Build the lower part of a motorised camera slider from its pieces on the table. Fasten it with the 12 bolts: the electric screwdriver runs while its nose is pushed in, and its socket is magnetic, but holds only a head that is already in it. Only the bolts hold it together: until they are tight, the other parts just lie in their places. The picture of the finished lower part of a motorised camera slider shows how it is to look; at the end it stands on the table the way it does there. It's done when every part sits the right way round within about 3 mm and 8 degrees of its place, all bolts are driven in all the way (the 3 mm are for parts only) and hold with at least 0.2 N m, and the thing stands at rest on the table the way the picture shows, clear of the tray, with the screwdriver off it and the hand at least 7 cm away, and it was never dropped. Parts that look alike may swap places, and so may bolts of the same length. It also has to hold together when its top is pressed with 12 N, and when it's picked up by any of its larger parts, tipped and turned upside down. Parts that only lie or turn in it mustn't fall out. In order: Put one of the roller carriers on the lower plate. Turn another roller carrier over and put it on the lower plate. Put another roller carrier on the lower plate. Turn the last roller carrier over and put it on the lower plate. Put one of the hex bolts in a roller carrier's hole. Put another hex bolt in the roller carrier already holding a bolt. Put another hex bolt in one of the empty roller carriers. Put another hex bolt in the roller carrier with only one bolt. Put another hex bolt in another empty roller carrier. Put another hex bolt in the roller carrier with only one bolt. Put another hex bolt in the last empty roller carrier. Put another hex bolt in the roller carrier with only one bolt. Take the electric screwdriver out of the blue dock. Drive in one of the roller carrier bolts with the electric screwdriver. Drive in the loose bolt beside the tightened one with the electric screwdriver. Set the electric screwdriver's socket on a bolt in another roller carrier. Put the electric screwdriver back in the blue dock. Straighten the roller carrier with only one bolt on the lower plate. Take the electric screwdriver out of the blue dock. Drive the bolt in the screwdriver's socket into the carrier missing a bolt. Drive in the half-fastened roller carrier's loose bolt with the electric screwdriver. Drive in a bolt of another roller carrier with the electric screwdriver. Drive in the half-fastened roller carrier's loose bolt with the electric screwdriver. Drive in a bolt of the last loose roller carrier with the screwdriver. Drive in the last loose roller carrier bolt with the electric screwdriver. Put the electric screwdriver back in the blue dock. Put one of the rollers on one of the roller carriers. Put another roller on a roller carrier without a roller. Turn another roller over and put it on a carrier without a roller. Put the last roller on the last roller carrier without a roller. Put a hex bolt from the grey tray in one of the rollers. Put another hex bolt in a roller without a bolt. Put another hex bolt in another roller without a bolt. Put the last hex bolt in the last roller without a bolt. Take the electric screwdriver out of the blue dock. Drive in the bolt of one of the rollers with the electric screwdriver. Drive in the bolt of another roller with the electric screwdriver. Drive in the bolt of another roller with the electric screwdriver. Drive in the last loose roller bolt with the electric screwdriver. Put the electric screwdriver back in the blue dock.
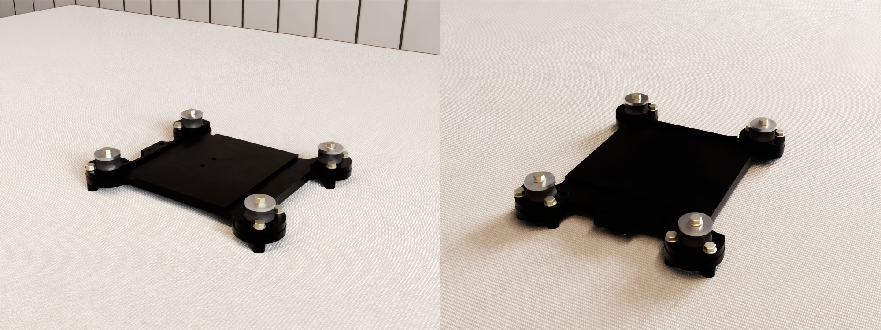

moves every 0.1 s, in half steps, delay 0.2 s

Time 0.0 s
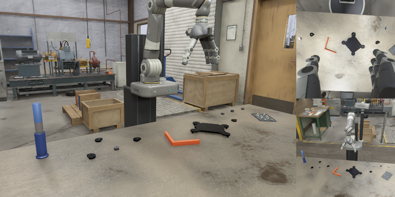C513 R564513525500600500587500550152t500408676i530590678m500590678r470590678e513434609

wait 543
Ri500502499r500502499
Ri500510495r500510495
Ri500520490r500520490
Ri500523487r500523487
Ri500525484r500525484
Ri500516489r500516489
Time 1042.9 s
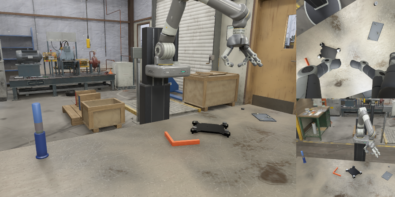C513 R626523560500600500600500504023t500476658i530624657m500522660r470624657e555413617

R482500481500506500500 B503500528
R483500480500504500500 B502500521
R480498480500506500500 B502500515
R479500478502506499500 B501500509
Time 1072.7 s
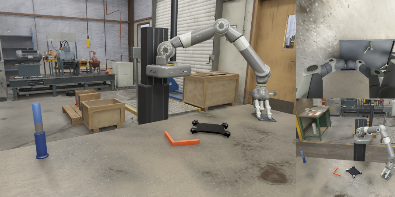C513 R684604598500600500482500402002t500487658i530623658m500512660r470623659e621465628

Rm500498499
Ri500504497
Ri500504497r500497502
R500494500
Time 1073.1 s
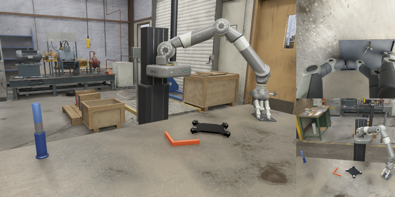C513 R684604598500600499482499402002t500486657i530615665m500512660r470617663e621465628

R500486500
R500484500
R500486500
R500490500
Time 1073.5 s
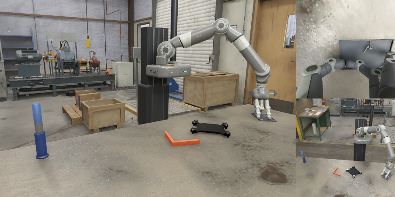C513 R684603598500600499482499402002t500486657i530619662m500512660r470615664e620463628

hold
hold
hold
hold
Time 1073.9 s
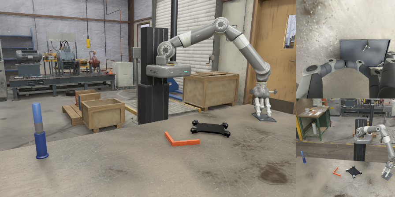C513 R684601598500600500482500402002t500486657i530619662m500512660r470615664e620462628

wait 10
R499496498500498500500m500497499r500499501
R495482497499494498500t500502499i500498501m500496498r500497503
R485470494499488496500i500497502r500496503
R464466486499470490500i500497502r500494504
R445470476500456484500i500494504r500494504
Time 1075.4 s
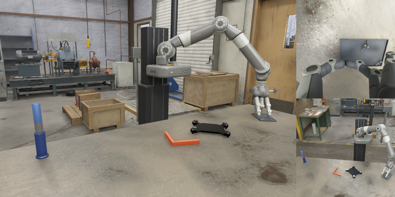C513 R683599597501600499485499401002t500486657i530617663m500511660r470614666e619461628

R438472474502450480500i500493505r500495503
R438472474503448482500i500493505
R441474474504450483500i500494503e427458420
R443478472507452484500i500497502e428470424
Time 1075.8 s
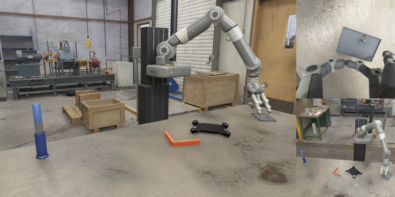C513 R670591592515599502524498403002t500486657i530610668m500511660r470606670e604444614

R444482474508452485500i500498501e431480425
R446484473510454487500i500499501e434488428
R446486473512454487500e434498428
R446490473514452488500
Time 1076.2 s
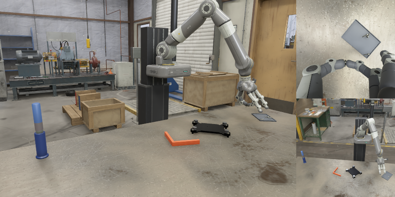C513 R658586586524596514558497419002t500486657i530607670m500511660r470606670e589439598

R444492471515450487500e435518426
R444494471517450489500
R444496471518450490500
R443500470519450492500
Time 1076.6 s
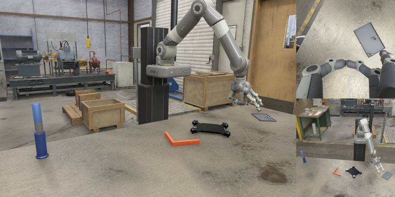C513 R647584582525592530582497442002t500486657i530606671m500511660r470606670e578440587

R443502470519450494500
R444504471519450497500
R447504471520448499500
R446504470521448500500
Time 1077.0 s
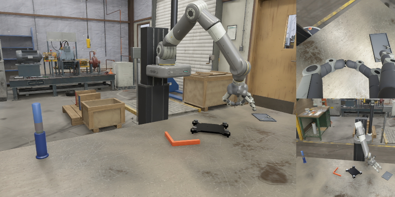C513 R632584575513585551598496483002t500486657i530606671m500511660r470606670e567450572

R446504473521448503500
R447504474519448504500
R448504473519448507500
R448504473518448509500
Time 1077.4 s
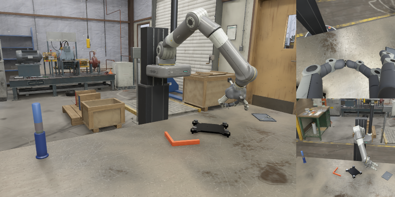C513 R620584570490577563597494522002t500486657i530606671m500511660r470606670e568462566

R448504476516450510500
R449504477516450513500
R451504476514448514500
R452506478513448515500
